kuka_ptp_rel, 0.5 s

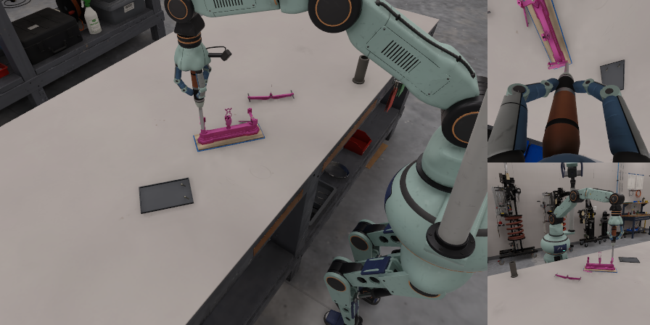R joints -17 45 51 -3 76 -77, 609 187 225, -1 -1 -100, -8 100 -1, 22, tips 0 -26 145, 14 7 143, -14 7 143. Torso joints 253. Base. Camera -13 787 836, 42 -55 -73, -80 -60 -1

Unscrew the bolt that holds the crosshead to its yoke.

PTP_REL {A1 0.02, A2 -1.53, A3 2.95, A4 -0.22, A5 -1.79, A6 -44.78}
GRIP(7.3)
